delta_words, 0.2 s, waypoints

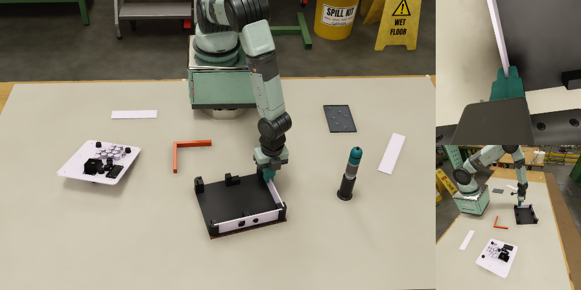R 156 1122 1002, -1 100 0, -96 -1 -28, 3. Camera 1168, 0 70 72, 100 0 0

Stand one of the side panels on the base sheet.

R near 1 open 11
